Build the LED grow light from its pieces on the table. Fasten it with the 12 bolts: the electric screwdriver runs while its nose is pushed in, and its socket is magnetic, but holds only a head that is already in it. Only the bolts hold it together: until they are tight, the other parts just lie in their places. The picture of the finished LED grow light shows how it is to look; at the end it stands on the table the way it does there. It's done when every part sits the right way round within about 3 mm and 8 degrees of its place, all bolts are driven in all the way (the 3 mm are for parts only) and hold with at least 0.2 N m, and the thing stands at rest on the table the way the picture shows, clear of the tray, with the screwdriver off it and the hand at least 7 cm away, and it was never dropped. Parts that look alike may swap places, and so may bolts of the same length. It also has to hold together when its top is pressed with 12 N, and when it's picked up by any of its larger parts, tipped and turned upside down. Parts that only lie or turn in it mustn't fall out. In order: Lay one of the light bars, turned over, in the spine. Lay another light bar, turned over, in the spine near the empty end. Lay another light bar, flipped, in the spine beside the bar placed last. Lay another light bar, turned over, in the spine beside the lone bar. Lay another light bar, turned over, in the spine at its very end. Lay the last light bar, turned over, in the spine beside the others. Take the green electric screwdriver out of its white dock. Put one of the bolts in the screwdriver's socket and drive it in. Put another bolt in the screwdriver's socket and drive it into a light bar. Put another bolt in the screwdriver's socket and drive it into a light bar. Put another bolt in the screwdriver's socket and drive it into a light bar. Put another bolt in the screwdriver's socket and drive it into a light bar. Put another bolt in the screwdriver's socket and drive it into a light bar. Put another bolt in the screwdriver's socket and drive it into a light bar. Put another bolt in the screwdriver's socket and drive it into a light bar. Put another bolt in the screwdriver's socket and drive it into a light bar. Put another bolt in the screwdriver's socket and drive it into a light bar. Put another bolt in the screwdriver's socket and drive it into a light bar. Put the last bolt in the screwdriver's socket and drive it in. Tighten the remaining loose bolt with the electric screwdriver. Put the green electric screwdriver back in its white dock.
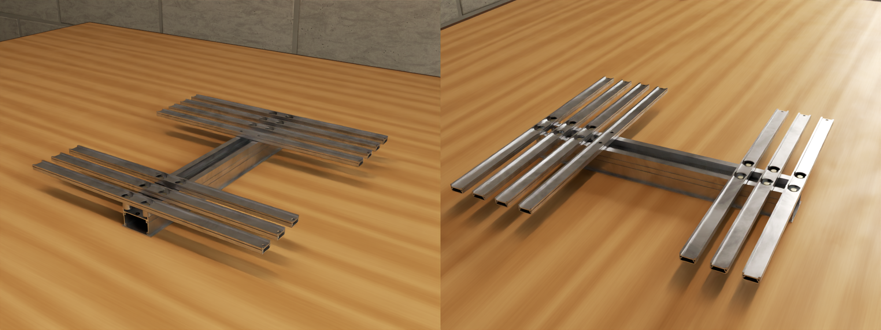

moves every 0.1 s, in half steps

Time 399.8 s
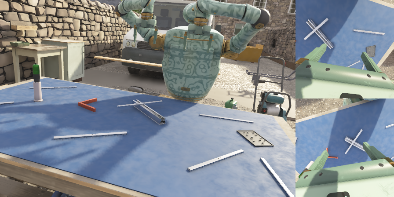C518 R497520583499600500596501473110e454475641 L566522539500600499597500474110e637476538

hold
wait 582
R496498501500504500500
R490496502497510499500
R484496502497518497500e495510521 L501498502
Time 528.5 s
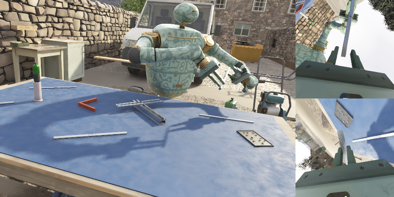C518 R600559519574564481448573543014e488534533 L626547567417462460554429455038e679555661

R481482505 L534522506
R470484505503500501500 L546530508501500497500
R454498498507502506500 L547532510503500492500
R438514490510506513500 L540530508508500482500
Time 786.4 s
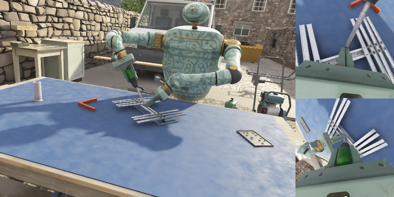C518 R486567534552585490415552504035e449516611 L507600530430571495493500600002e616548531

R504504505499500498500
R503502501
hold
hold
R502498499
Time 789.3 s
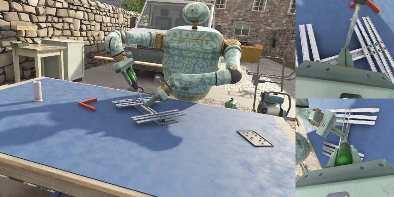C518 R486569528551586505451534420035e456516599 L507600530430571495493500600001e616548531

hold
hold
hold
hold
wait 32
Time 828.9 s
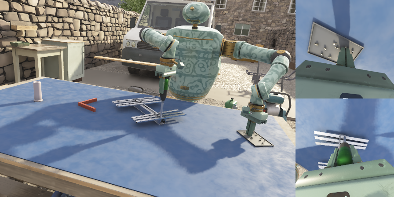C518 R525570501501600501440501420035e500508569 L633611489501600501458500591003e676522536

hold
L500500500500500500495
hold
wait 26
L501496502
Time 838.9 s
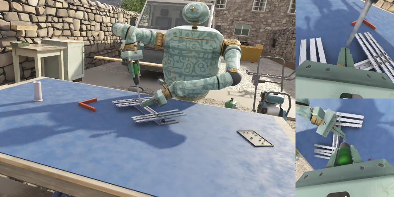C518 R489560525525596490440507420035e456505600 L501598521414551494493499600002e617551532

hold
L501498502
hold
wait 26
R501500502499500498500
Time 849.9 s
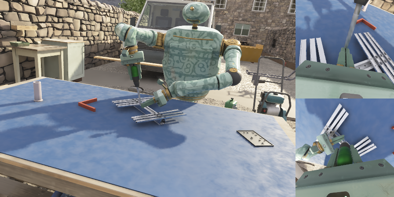C518 R490561520526597502403526503035e464505590 L501598521414551494492499600002e617551532

hold
hold
hold
hold
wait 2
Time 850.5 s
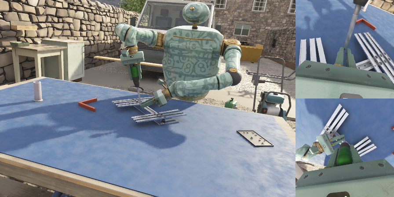C518 R490561520525597501403525503035e464506590 L501597521414551494493499600009e617551532

R501494502502500499500 L503498501498500501505
R498490501 L507496502
R498486501 L518490502500500500500
R498482501 L530482501502500499497
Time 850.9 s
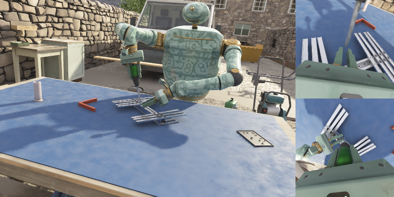C518 R490560520526597502403526503035e465505590 L503597521414551494492499600014e619551532

R506482500499500503500 L543482500503500497500
R519488495 L555490494505498492500e547474482
R538494487498500505500 L572498487508496486500
R557498480497500508500 L592504482511494479500
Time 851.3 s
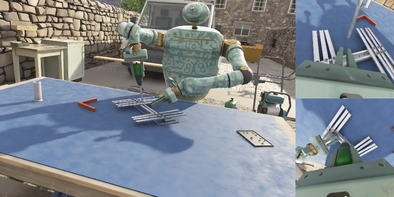C518 R494558518524597501403524503035e467504588 L514595519417556494490496599011e629547529

R574498476495500510500 L607504478513492473500
R581498475496500512500 L613504476515490473500
R581498475496500512500 L613506476515490473500e566448494
R582500475495500510500 L615508477513490472500
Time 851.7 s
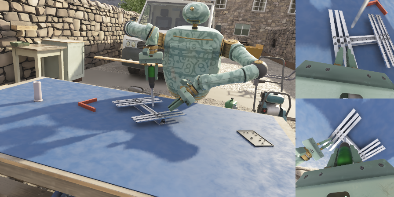C518 R510559513515599499401515502035e476502581 L537596514430571495482489598011e644537526

R582500475495502510500 L617506476513490472500
R577500477495502510500 L615506477513488472500
R566504481495500510500 L617506474512488470500
R546512486 L615506477512488470500
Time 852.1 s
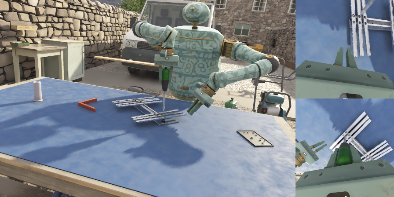C518 R528560507506600496400506503035e490502574 L565597508448585497470485594011e658529528

R525522492499500503500 L616506479510486470500
R508528499 L615504477510486470500e544466515
R503526501 L619504475510486470500
R501516502 L617504476508486471500
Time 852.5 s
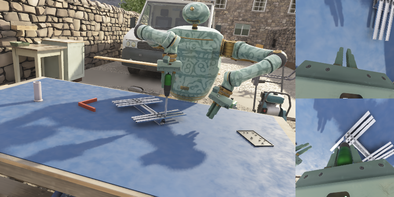C518 R530566506506600495400506503035e492505572 L586598504464593498458486590011e668523532

R501506502 L617504476506484472500
L619502475506484470500
L615502477506484470500
L615502475504484471500
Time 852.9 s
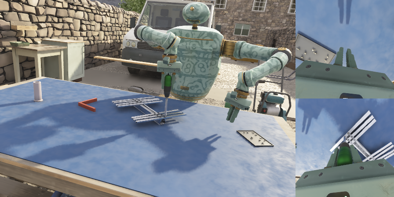C518 R530567506506600495400506503035e492506572 L613599498487599499445493583011e676519536

L603508477503486473500e514484509
L583518483502490478500
L555528487502494484500
L529536493501496491500
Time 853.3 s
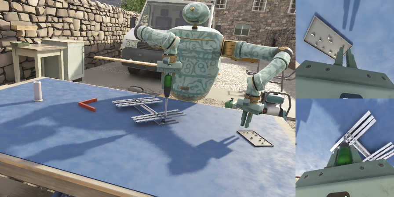C518 R530567506506600495400506503035e492506572 L629604494500600501439499579011e678518538

L510534498
L503522501
L500510500
hold
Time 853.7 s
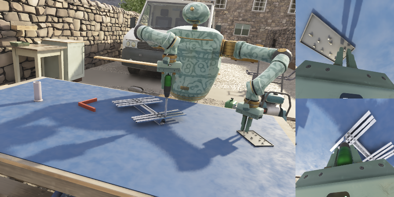C518 R530567506506600495400506503035e492506572 L629608494501600501438500579011e677520537

hold
hold
hold
hold
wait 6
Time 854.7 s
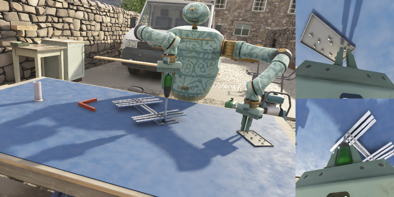C518 R530567506506600495400506503035e492506572 L629608494501600500438500579011e677520537

hold
hold
hold
hold
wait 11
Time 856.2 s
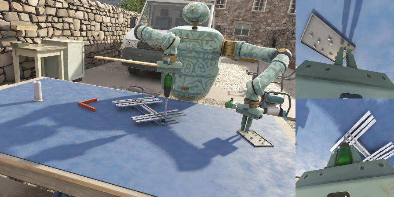C518 R530567506506600495400506503035e492506572 L629608494501600500438500579011e677520537

hold
hold
hold
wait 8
R499498503
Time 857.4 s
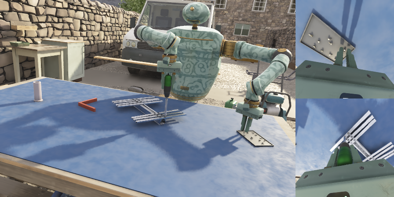C518 R530567506506600495400506503035e492506572 L629608494501600500438500579011e677520537

R500504500 L501500502
R500508500501500502500 L501502502
L501506502
R503500501 L501508502
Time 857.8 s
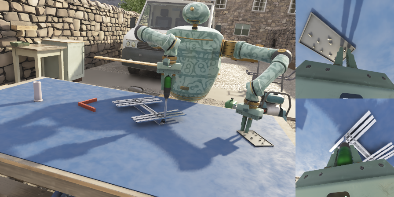C518 R530568506505600496400505503035e493507571 L629609494501600500438500579011e677521537

L501510502
R502500499501500502500 L500508500
L500506500
hold
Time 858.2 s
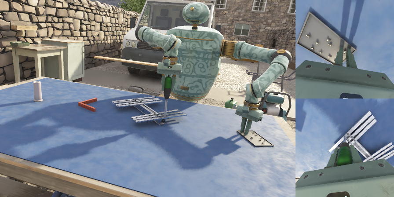C518 R530569506504600496400504503035e494507571 L629611494501600500438500579011e676522536

R501498502500500500500
L499498503500500500503
R500500500503500501500
L501498502500500500493
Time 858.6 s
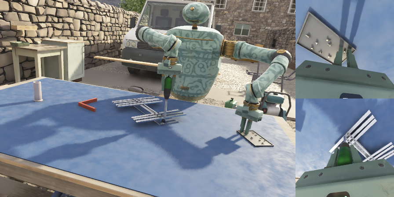C518 R530569506504600498400504503035e495507570 L629611494501600501438500579014e676522536

R503498501501500502500
L501498502500500500491
R500498500
R499498498
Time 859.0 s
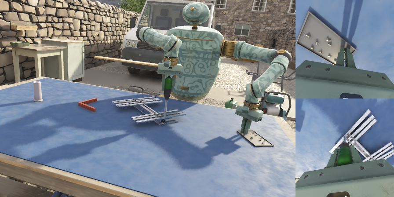C518 R530569506503600498400503503035e496507570 L629611494501600501438500579006e676522536

R501498497501500502500
R503498497
R504498499501500502500
R503498503
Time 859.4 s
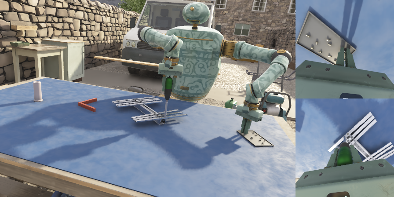C518 R531569505502600499400502503035e498507569 L629611494501600501438500579006e676522536

R501498504
R499500503503500501500
R500500500
hold
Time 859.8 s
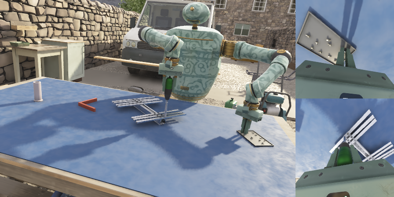C518 R531570505501600500400501503035e498507569 L629611494501600501438500579006e676522536

hold
hold
hold
hold
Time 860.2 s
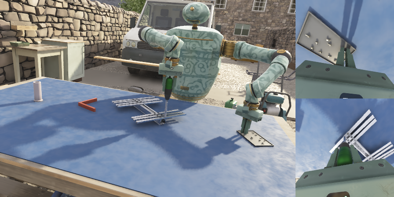C518 R531570505502600500400502503035e499507569 L629611494501600501438500579006e676522536

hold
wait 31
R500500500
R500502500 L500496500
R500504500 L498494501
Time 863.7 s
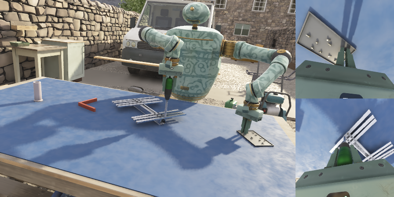C518 R531570505502600500400502503035e499507569 L629611494501600501438500579006e676522536

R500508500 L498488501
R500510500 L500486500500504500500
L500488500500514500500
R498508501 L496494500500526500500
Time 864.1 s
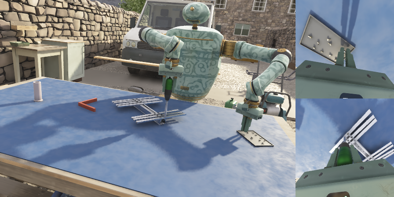C518 R531570505501600500400501503035e499508569 L629608494501600500444500583007e677521537

L492498497500542500500
L492500495500552500500
R500506500 L492502497500544500500
L494504500500530500500
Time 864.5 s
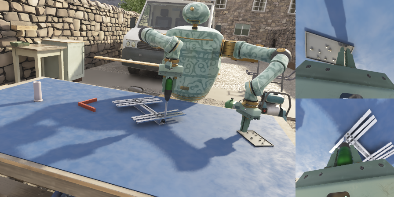C518 R531570505502600500400502503035e499508569 L628609493501600500473500596006e675520536

L498508501500514500500
L500512500
L500510500
L500506500500500500500
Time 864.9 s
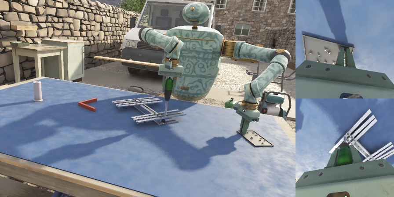C518 R531571505502600500400502503035e499508569 L628611493501600500477500597006e675521535

hold
R501506502 L500500500500500500514
L498500501500500500507
R500506500
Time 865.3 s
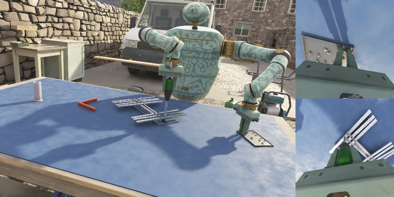C518 R531571505501600500400501503035e499508569 L627611493501600500477500597013e674521535

hold
hold
hold
hold
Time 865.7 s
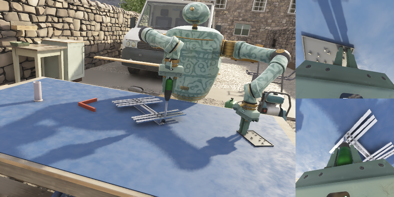C518 R531571505501600500400501503035e499508569 L627611493501600500477500597013e674521535

L502498499
L504498500
L508498503
R498506501 L510498505
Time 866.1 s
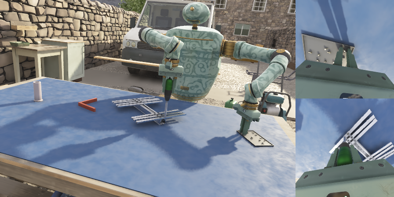C518 R531571505501600500400501503035e499508569 L629611494501600500477500597013e675521535

L512500504
R500506500 L511502502
L509502501
R501506502
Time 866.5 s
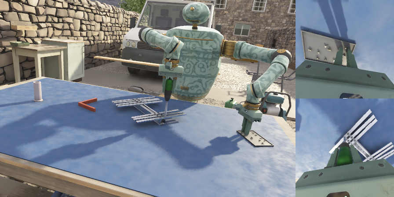C518 R531571505502600500400502503035e499508569 L631611494501600500477500597013e677521537

hold
R498506501
hold
hold
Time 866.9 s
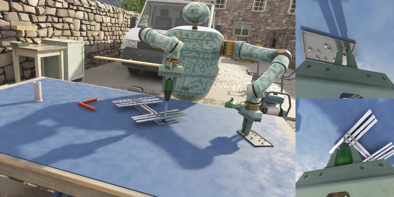C518 R531571505502600500400502503035e499508569 L631611494501600500477500597013e677521537

hold
hold
hold
hold
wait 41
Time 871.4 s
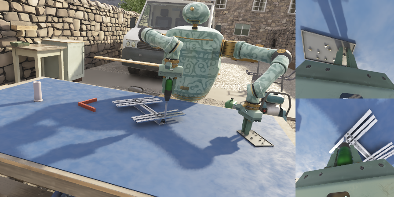C518 R531571505502600500400502503035e499508569 L631611494501600500477500597013e677521537

hold
L501500502
L503500501
L503500501500498500500
L503498501
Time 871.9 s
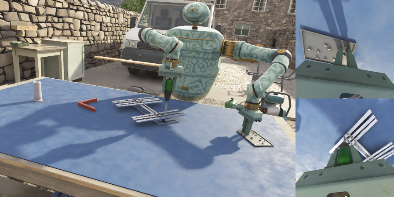C518 R531571505502600500400502503035e499508569 L631611494501600500477500597013e677521537

hold
hold
L500500500500500500495
hold
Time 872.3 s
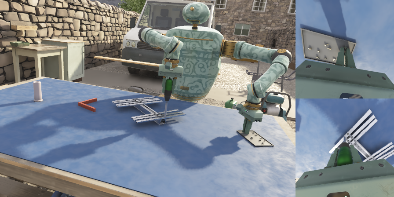C518 R531571505502600500400502503035e499508569 L631611494501600500476500597006e677521537

hold
hold
L498500501500500500494
hold
hold
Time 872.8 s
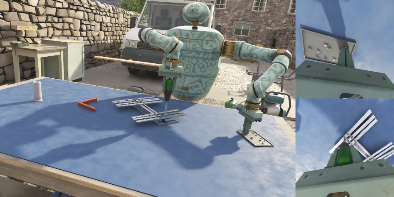C518 R531571505502600500400502503035e499508569 L631611494501600500476500597002e677521537

hold
L500498500
L500494500
L500484500
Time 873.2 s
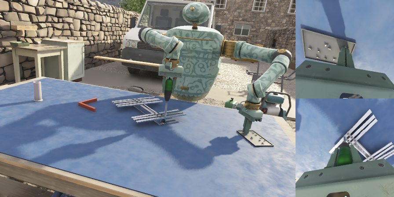C518 R531571505502600500400502503035e499508569 L631611494501600500476500597002e677521537

L498464501
L493446503501500502500e508472505
L473442513502504506500
L451448523504506511500
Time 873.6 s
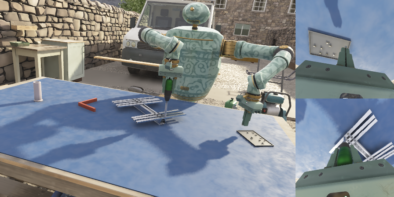C518 R531571505502600500400502503035e498508569 L627600496498600501478499598002e679517538

L425466538505508518500
L405486548507512523500
L399498554508514525500
L396502559506512528500
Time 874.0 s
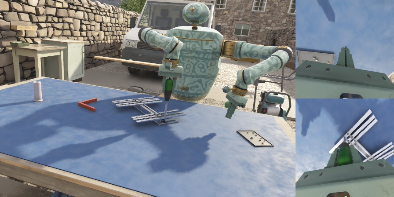C518 R531571505502600500400502503035e498508569 L611597505484599505486492599002e677517537

L395500562505512528500
L396498564505512528500e475516486
L396498564505512528500
L396498564503512529500
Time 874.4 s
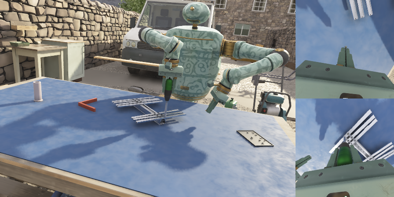C518 R531571505502600500400502503035e499508569 L589596518466594511497488599002e672521533

L400500562503512529500
L399500561501512530500
L396498559501510530500e455532483
L393498556501510530500
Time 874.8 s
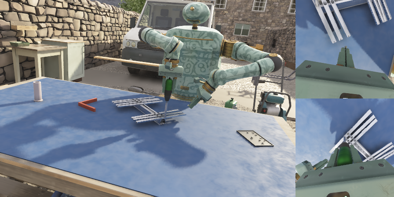C518 R531571505502600500400502503035e499508569 L567596531449585515508487599002e663527530

L388496550501510530500
L388498543501510530500
L388498537499510530500
L386498531499508530500e425544495
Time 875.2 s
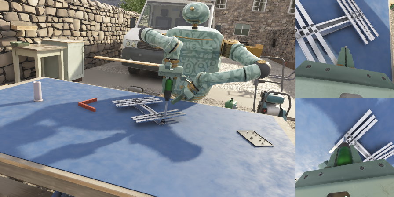C518 R531571505502600500400502503035e499508569 L541596541432571521520490598002e649537527

L385498523498506529500
L384498515496506529500
L387500507496506527500
L399504498497506525500
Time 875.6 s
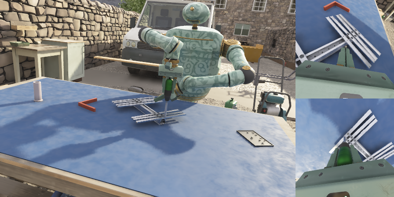C518 R531571505502600500400502503035e499508569 L517596544421557524526496596002e632546528

L425514495498504518500
L455526494498500511500
L481530495
L495532498
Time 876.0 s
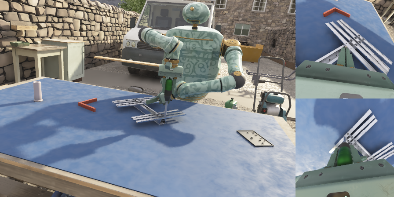C518 R531571505502600500400502503035e499508569 L508601543418551524528499596002e623554532

L499522498
L499512498
L500504500
L501504502500500500500
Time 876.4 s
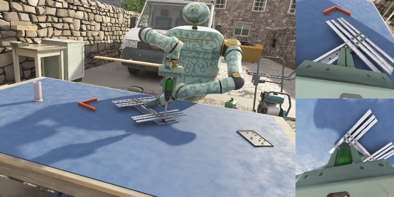C518 R531571505502600500400502503035e499508569 L508603543417551524527499596002e623556534

hold
hold
hold
hold
